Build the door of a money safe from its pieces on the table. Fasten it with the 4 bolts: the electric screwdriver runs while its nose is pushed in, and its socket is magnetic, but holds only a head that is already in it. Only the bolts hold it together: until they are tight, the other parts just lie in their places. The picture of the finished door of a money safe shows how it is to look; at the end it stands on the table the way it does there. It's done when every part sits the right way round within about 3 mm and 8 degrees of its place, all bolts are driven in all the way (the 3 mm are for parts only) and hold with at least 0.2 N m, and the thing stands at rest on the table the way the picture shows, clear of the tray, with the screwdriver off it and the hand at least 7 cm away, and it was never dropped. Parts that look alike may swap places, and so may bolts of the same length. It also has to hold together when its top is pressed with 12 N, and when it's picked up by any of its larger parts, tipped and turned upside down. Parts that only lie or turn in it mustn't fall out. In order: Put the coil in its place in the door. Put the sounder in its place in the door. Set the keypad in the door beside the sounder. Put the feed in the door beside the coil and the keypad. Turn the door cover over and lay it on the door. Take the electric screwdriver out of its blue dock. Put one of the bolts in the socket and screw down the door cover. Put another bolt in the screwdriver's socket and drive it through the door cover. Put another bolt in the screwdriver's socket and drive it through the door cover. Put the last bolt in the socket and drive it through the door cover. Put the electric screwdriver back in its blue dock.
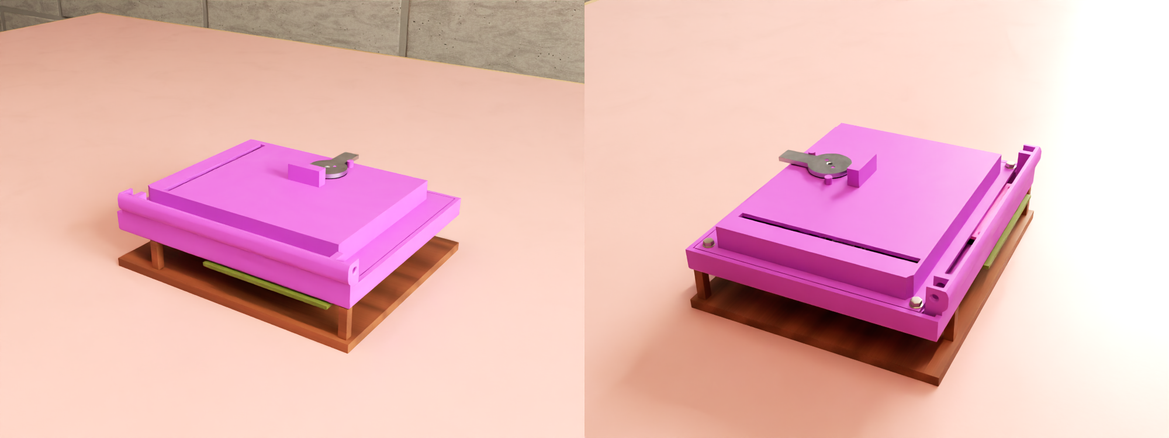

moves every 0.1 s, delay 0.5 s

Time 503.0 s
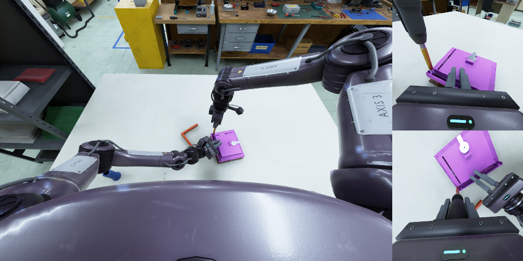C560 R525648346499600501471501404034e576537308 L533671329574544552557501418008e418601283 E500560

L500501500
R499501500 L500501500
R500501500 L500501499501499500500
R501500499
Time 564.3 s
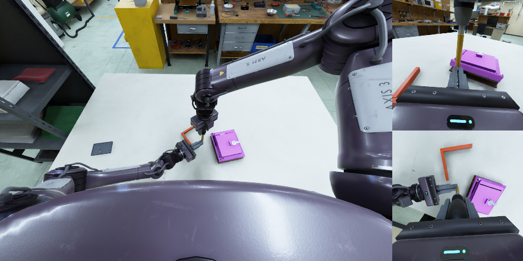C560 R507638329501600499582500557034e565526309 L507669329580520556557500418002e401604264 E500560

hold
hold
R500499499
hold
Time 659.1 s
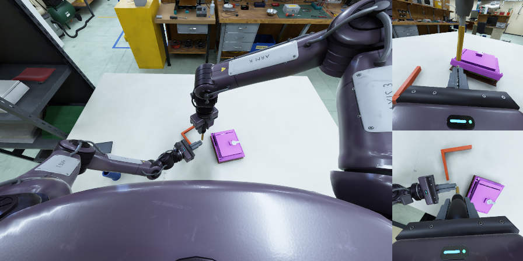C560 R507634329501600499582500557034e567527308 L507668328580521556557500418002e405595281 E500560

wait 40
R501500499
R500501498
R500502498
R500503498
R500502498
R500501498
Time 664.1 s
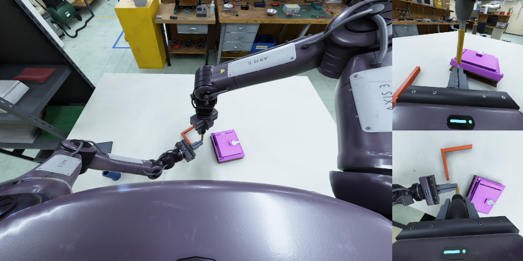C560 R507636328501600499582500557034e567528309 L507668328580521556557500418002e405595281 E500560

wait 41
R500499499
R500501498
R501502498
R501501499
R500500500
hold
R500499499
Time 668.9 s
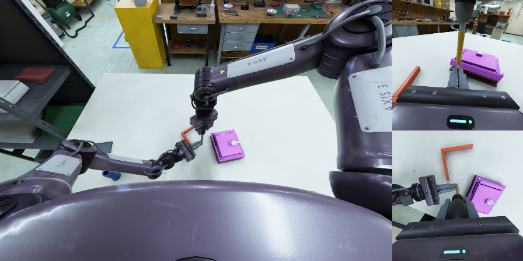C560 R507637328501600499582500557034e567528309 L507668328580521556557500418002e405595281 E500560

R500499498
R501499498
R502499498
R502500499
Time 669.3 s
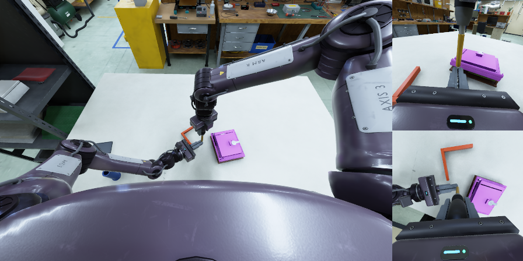C560 R507638328501600499582500557034e566529309 L507669328580521556557500418002e405595281 E500560

hold
hold
hold
R500499499
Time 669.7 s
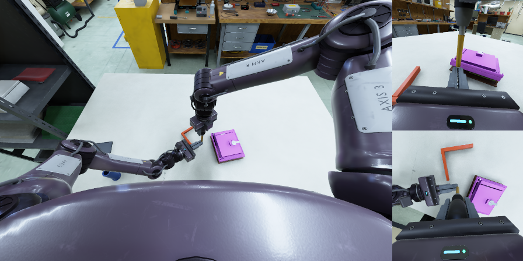C560 R507638328501600499582500557034e567529309 L507669328580521556557500418002e405595281 E500560

hold
hold
hold
hold
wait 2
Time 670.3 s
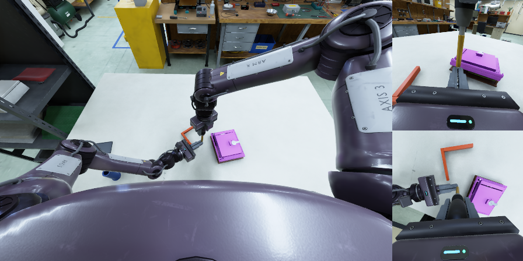C560 R507638328501600499582500557034e567529309 L507669328580521556557500418002e405595281 E500560

hold
R501500499
R501501499
R501502499
hold
hold
L501497500501500499500
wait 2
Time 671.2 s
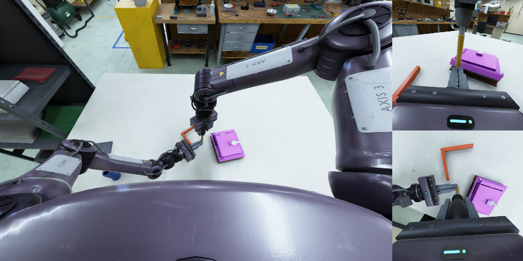C560 R507638328500600499582500557034e567529309 L507669328580522556557500418002e405595281 E500560

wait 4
R500501498500501500500
R500501498500504500500
R500501498500507500500
R501500498500510500500
R501500498500512501500
R501501498500512501500
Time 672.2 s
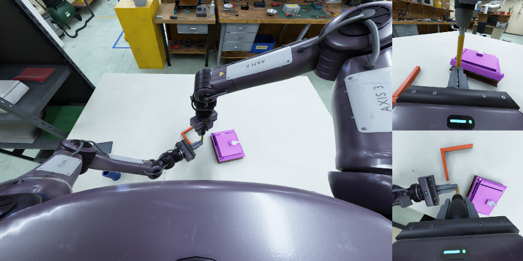C560 R507638328501600499583500556034e566529309 L507669329580521556557500418002e406595281 E500560

R501501498500512500500
R500500499500512500500
R500500499500512500500
R500500499500512500500e499502501
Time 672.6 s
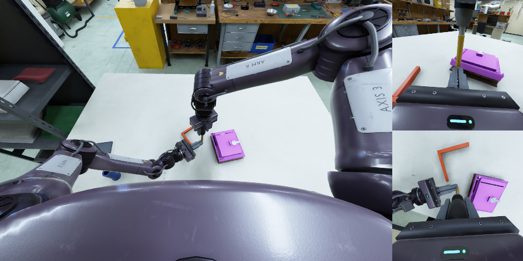C560 R507638328500600499590500544034e568531309 L507669329580521556557500418001e406595281 E500560

R501500498500512500500 L500499498
R501500498500512500500
R501500499500512500500
R501500499500512500500
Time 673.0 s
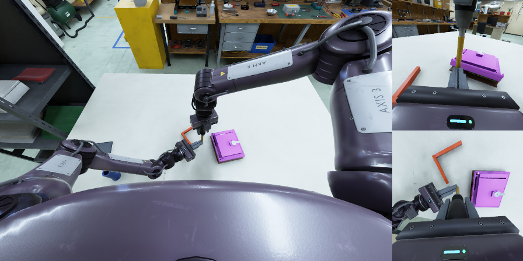C560 R507639328500600499596500529034e568532310 L507669329580521556557500418001e406595281 E500560

R500500499500511500500
R500499499500511500500
R500499499500512500500
R500500499500512500500
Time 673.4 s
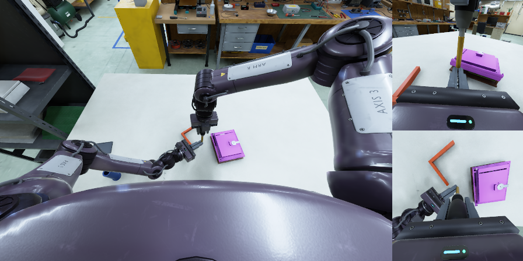C560 R507639328500600499599500511034e569533310 L507669328580521556557500418002e406595281 E500560

R501500498500512500500
R501499498500512500500
R501499499500512500500
R501500499500512500500
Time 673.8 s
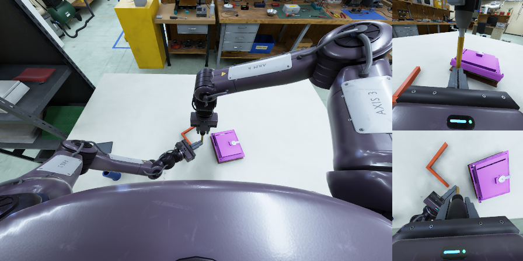C560 R507639328500600499600500491034e570536310 L507669328580521556557500418001e406595281 E500560

R500500499500512500500
R500499499500511499500
R500499498500511499500
R501500498500512500500e500501500
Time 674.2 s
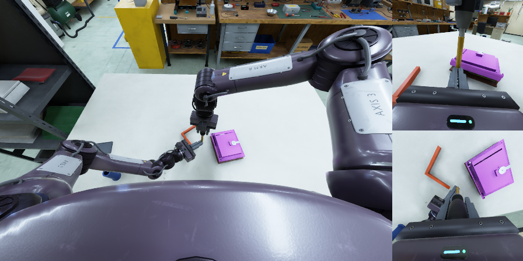C560 R507639328499600499597500475034e571537310 L507669328580521556557500418002e406595281 E500560

R501500498500511500500
R501499499500508500500
R501499499500504500500
hold
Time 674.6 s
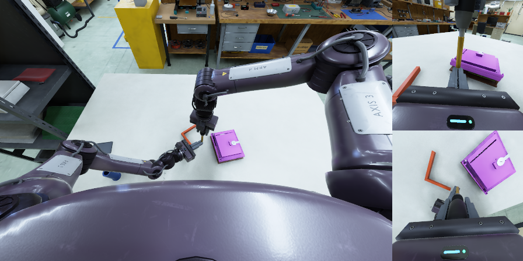C560 R507639328500600499591500458034e571538310 L507669328580521556557500418001e406595281 E500560

hold
hold
hold
hold
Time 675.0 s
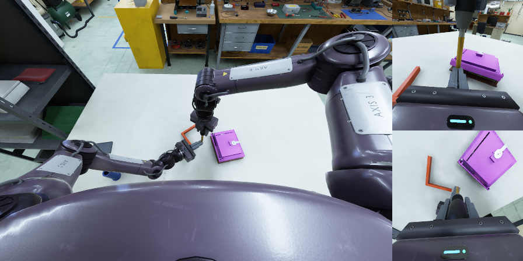C560 R507639328499600499584500445034e572539310 L507669328580521556557500418001e406595281 E500560

hold
hold
hold
hold
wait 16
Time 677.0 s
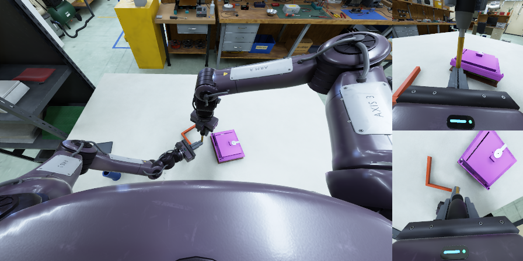C560 R507639328499600499584500445034e572539310 L507669328580521556557500418001e406595281 E500560

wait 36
L500499499500500500515
L500499499500500500508
hold
hold
hold
hold
L501499499
hold
hold
hold
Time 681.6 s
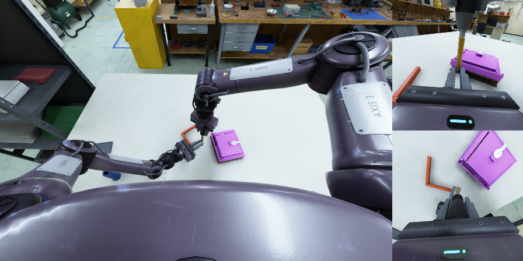C560 R507639328499600499584500445034e572539310 L507669328580521556557500418009e406595281 E500560

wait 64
R500498499
R500496499
R501493498
R503489497 L501499499500501501500
R506488494500501500500 L505498498500504502500
R512490489 L510497498499508503500
R520495483500501500500 L517495496498514506500
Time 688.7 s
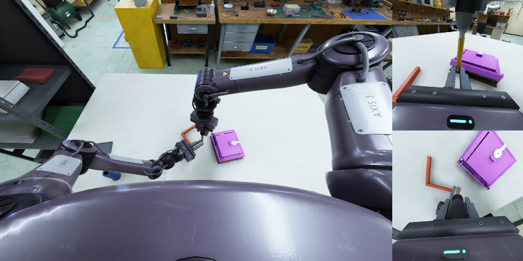C560 R507639328499600499584500445034e572539310 L507669328580521556557500418009e406595281 E500560

R529499478500502500500 L523493494498521509500
R535502473500503500500 L528492493498527510500e508474527
R538503469500503500500 L530491492497529510500
R535504470500502500500e532500483 L527492492497527509500
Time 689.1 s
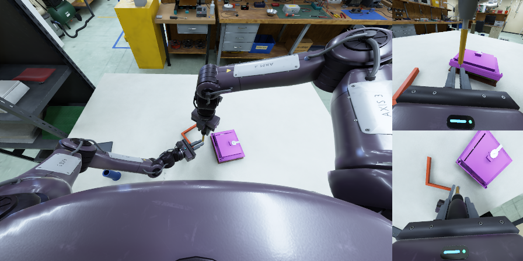C560 R510635326499600499583500445034e576537309 L509668328583523550552500414009e406593283 E500560

R530506474500502500500 L524494494498523507500
R523509479500502499500 L521500496498516505500
R515511484 L517506497499509503500
R507511491 L514508497
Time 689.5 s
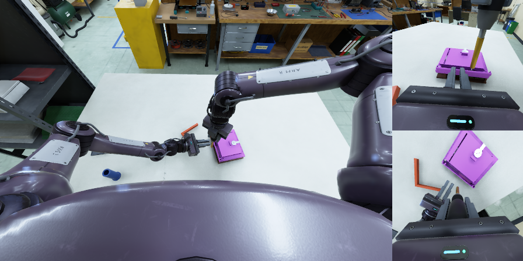C560 R524635315499600500581500442034e590537303 L520665326592536517517502401009e409582295 E500560

R502512495 L512509497
R500510498 L509508498500500500500
R499506499 L506505499
R499503499 L503502499
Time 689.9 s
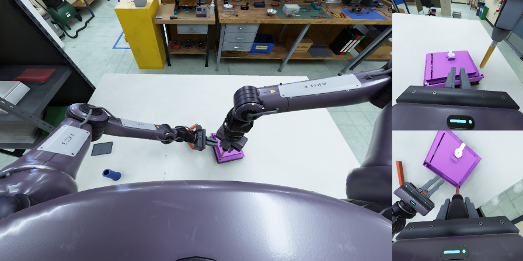C560 R534640306499600500580500440034e599539297 L529666324590544492492500400009e421578302 E500560

R499500499
hold
hold
hold
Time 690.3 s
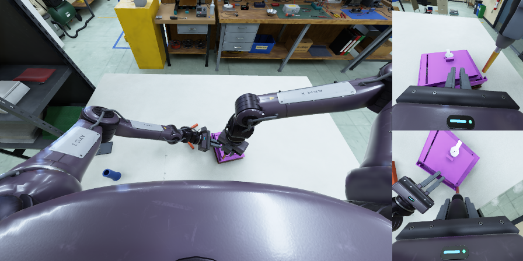C560 R535645305500600499580500440034e599542297 L534669324590544492491500400009e426582302 E500560

hold
hold
hold
hold
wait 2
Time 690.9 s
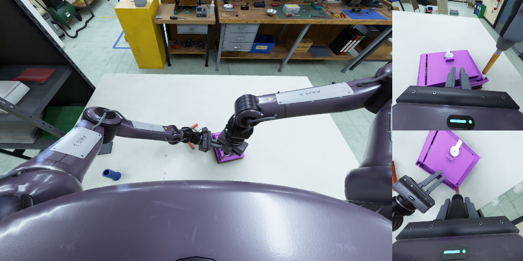C560 R535646305500600500580500440034e599542297 L534670324590544492491500400009e426582302 E500560

hold
hold
hold
hold
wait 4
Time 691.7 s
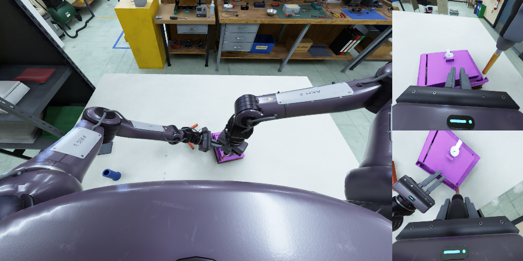C560 R535646305500600500580500440034e599542297 L534670324590544492491500400009e426582302 E500560

hold
hold
hold
hold
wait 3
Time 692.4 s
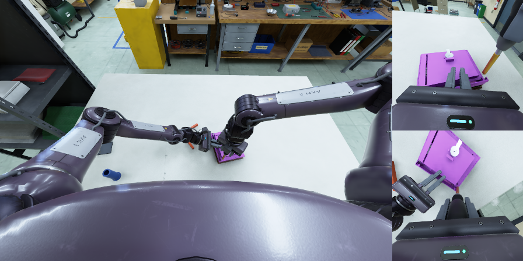C560 R535646305500600500580500440034e599542297 L534670324590544492491500400009e426582302 E500560

hold
hold
hold
hold
hold
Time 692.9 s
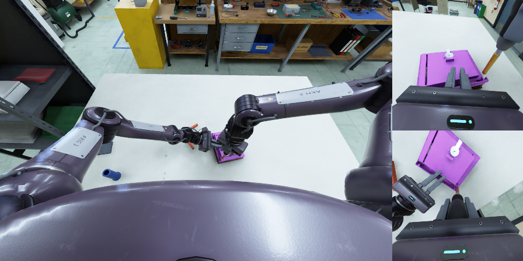C560 R535646305500600500580500440034e599542297 L534670324590544492491500400009e426582302 E500560

hold
hold
hold
hold
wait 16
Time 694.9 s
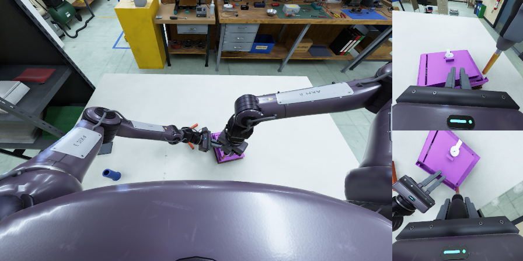C560 R535646305500600500580500440034e599542297 L534670324590544492491500400009e426582302 E500560

hold
hold
hold
hold
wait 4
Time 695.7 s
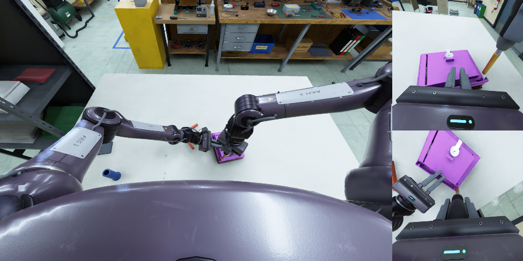C560 R535646305500600500580500440034e599542297 L534670324590544492491500400009e426582302 E500560

hold
hold
hold
hold
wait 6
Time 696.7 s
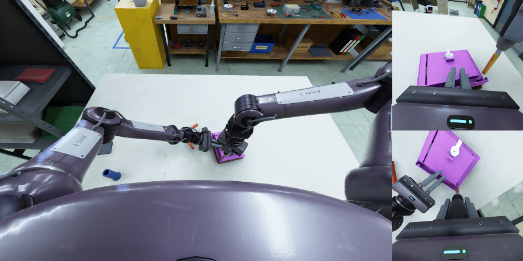C560 R535646305500600500580500440034e599542297 L534670324590544492491500400009e426582302 E500560

hold
hold
hold
hold
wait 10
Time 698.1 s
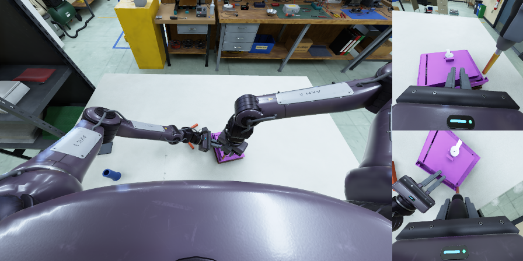C560 R535646305500600500580500440034e599542297 L534670324590544492491500400009e426582302 E500560

hold
hold
hold
hold
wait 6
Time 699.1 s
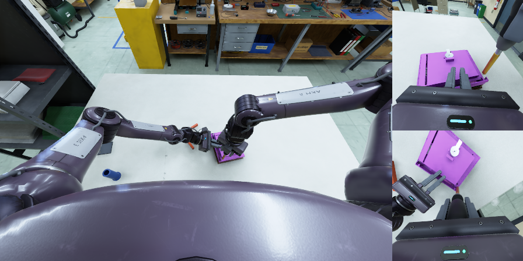C560 R535646305500600500580500440034e599542297 L534670324590544492491500400009e426582302 E500560

hold
hold
hold
hold
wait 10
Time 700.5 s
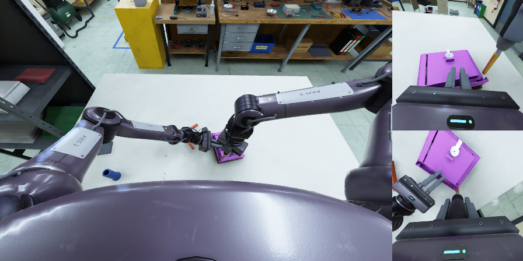C560 R535646305500600500580500440034e599542297 L534670324590544492491500400009e426582302 E500560

hold
hold
hold
hold
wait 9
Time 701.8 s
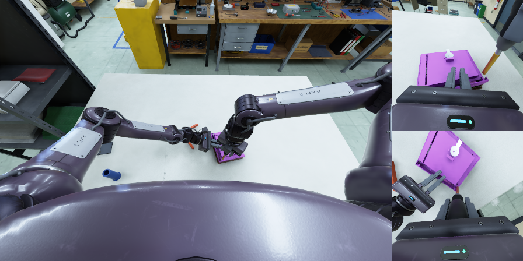C560 R535646305500600500580500440034e599542297 L534670324590544492491500400009e426582302 E500560

hold
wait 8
R499500499 L499500499
R499501499
R499502499 L500501499
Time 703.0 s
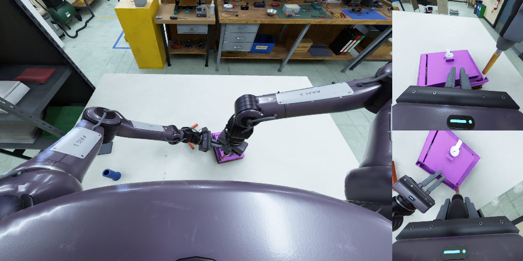C560 R535646305500600500580500440034e599542297 L534670324590544492491500400009e426582302 E500560

R498502499 L500501499
R498503499 L500501499
R499503499
R500503499 L499500499501500500500
R499502499 L499501499
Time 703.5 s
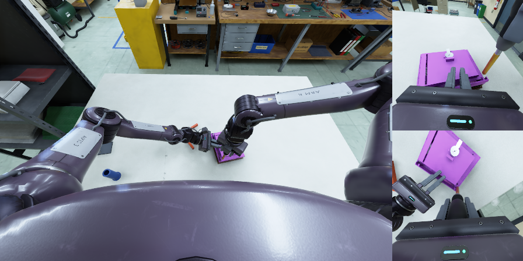C560 R535646305500600499580500440034e599543298 L534670324590544492491500400009e426582302 E500560

R499501499
L500500499
R499499499 L500500500
L500501499
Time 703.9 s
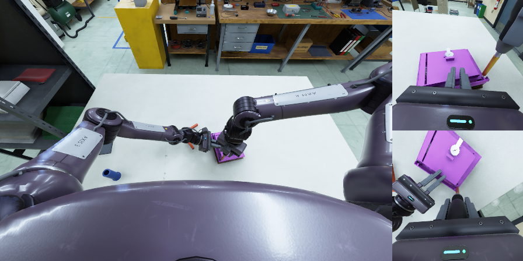C560 R534648305500600499580500440034e598544298 L534671324590544492491500400009e427583301 E500560

R499499499 L499501499
hold
R500499500 L499500499
hold
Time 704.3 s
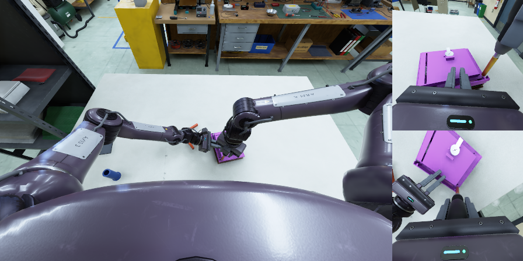C560 R534649305500600500580500440034e598544298 L534671324589544492491500400009e427583301 E500560

R501499499 L500500499
hold
R500499498
hold
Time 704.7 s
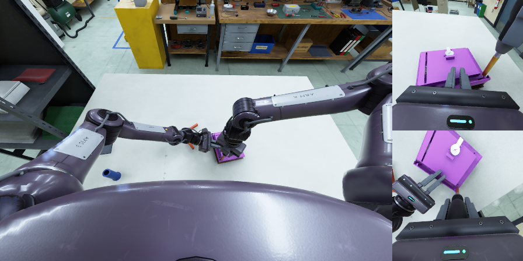C560 R534649305500600499580500440034e598545298 L534672324589544492491501400009e427583301 E500560

R499499498 L500500499
hold
R499499499
L499500499
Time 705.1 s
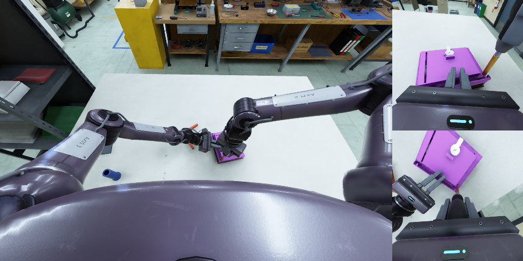C560 R534649305499600499580500440034e599545298 L534672324589544492491501400009e428584301 E500560

R500499499
R500500499
hold
hold
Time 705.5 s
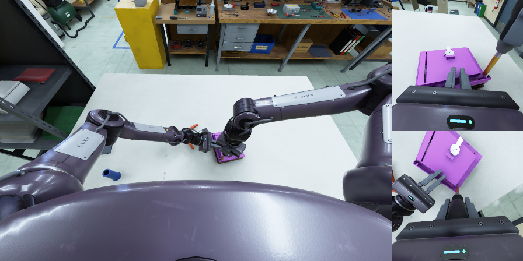C560 R534650305500600500580500440034e598545298 L535672324590544492491501400009e428584301 E500560

hold
hold
hold
hold
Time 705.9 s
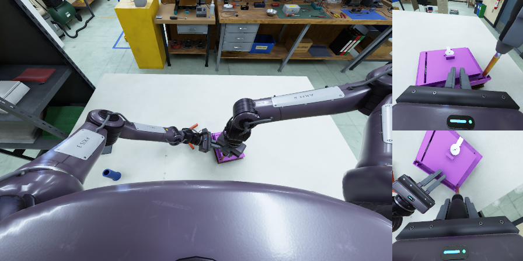C560 R534650305499600500580500440034e598545298 L534672324590544492491501400009e428584301 E500560

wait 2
R500499499 L499501499
R500502499 L499503499
R500504499 L499504499
R500505499 L499506499
R500506499
L498507498500500501500
hold
R500504499 L498508498
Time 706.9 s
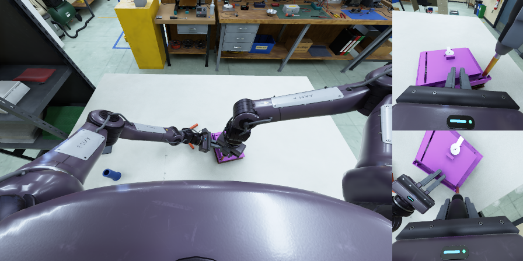C560 R534651305499600500580500440034e598546299 L535673324590543492491501400009e428584301 E500560

R500505499
hold
hold
hold
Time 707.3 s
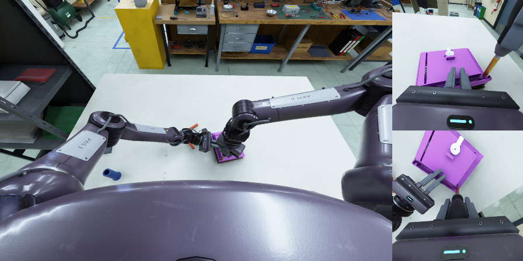C559 R534652306500600500580500440034e598546299 L535673325591542492491501400009e429585301 E500560

R501505499
hold
hold
R500505499
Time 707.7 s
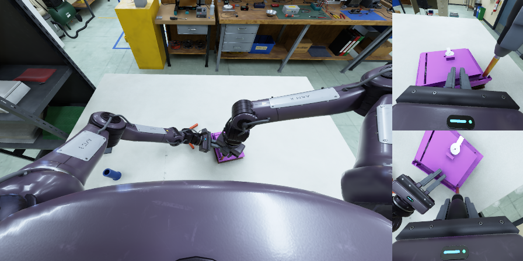C559 R534652306500600500580500440034e598546300 L535673325591541492491501400009e429586301 E500560

hold
hold
R501505499
hold
